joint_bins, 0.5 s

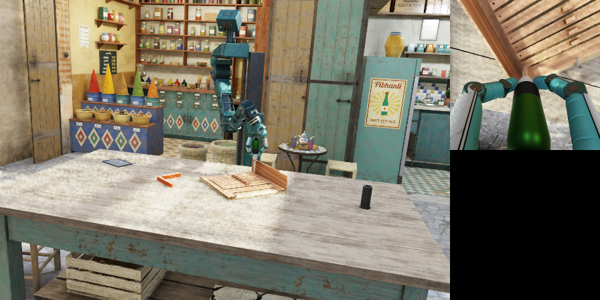R joints -100 29 99 25 -95 148, -45 460 133, 1 0 -100, 78 -62 1, 25, tips 0 -19 151, 19 11 151, -18 11 151. Torso joints 641. Base. Camera 468 2332 605, -18 -96 -23, -98 17 5

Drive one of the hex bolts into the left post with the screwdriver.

128 128 127 128 129 128 18 128 128 128 128 128 128 128 128 128 128 128 128 128
